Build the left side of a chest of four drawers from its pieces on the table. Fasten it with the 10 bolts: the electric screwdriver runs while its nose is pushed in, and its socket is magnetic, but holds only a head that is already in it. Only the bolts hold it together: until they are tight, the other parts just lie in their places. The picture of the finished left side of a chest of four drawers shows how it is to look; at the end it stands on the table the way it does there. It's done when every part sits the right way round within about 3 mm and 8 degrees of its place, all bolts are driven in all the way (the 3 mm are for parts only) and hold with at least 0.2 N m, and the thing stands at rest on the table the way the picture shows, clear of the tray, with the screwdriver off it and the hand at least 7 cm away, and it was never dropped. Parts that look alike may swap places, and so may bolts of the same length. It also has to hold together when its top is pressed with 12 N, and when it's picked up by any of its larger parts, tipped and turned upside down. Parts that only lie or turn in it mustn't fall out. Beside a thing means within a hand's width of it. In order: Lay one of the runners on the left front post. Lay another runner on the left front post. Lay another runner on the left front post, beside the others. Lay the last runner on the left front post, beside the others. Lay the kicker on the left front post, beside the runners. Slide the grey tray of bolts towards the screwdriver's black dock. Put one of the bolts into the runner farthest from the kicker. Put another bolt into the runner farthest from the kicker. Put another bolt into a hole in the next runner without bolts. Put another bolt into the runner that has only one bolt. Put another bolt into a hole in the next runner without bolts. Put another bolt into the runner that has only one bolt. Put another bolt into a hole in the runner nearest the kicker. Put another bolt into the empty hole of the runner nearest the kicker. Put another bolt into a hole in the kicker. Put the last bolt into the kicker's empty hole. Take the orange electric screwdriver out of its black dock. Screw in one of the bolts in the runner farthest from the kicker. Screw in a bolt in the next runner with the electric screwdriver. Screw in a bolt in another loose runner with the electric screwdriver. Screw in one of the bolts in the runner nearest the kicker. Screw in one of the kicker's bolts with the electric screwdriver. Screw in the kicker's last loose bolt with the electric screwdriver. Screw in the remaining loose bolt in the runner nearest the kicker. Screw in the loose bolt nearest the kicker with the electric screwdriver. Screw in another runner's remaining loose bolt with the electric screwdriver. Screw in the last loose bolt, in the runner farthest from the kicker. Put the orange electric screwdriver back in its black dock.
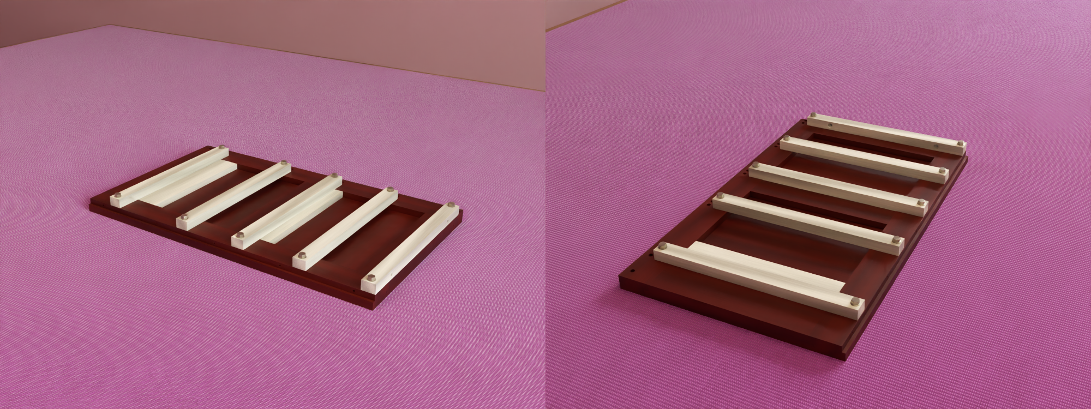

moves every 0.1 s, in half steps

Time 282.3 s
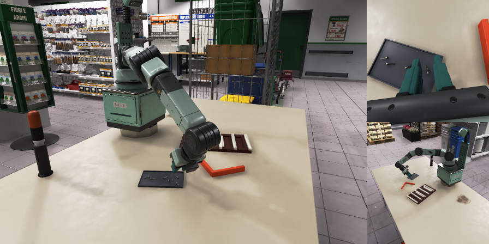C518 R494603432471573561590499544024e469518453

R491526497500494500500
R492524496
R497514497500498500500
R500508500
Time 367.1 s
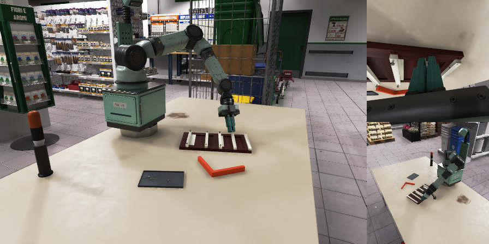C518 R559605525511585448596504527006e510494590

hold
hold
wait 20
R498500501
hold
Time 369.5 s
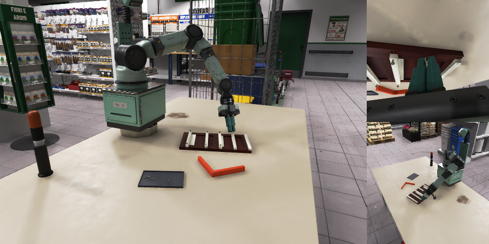C518 R559605525511585448596504527006e510494590

R500502500
R500506500
R500508500
R500508500
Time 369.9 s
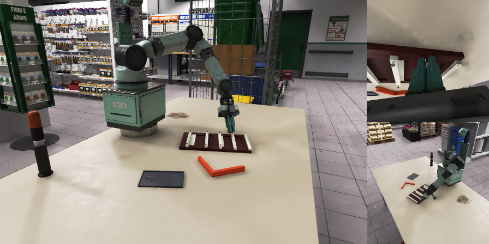C518 R558606525511585448596504527006e510495590

hold
R500502500
hold
hold
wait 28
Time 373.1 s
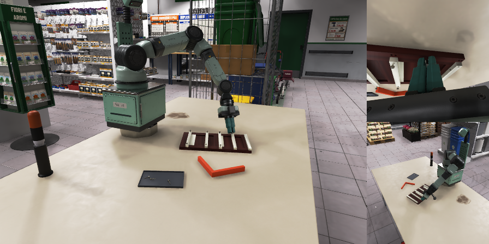C518 R558606525511585448596504527006e510495590

R500500500500500500515
R500500500500500500508
hold
hold
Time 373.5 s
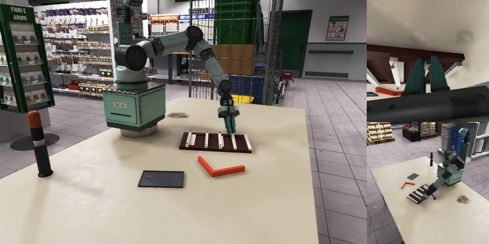C518 R558606525511585448596504527014e510495590

R497486499
R497462497
R483444480
R465442455497500499500
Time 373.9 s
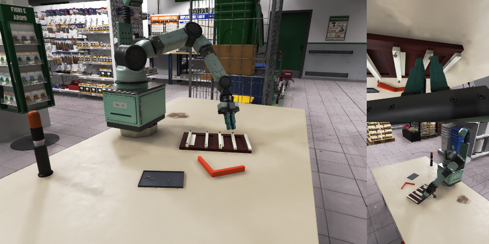C518 R558601525511585448596504527014e509489589

R446454429
R438470417496498499500
R434484412493496498500
R434490406492496496500
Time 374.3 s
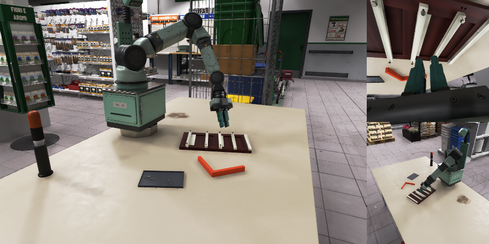C518 R545593508513583446596504528014e509479581

R433494402492498494500
R433498402490498495500
R434500406488496495500
R436498405488496495500
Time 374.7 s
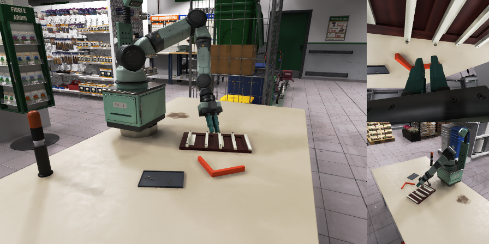C518 R531592487517578440595502530014e515478568

R434496406490496495500e531520427
R434498404490496495500
R434498406490496495500
R435498403490496495500
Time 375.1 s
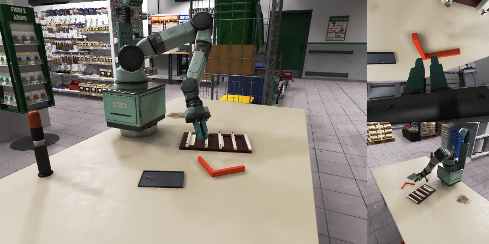C518 R517591467522573435594501533014e522483551

R436496405490496495500
R432496404490496495500e516544398
R430498407490496495500
R433500408492498496500
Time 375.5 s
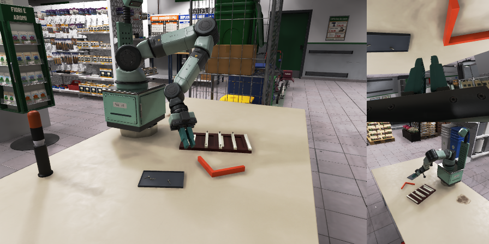C518 R503591447527567431593500536014e525491529

R435504407493498498500e490542390
R433512408495498497500
R441524426
R460534452497500499500e486552437
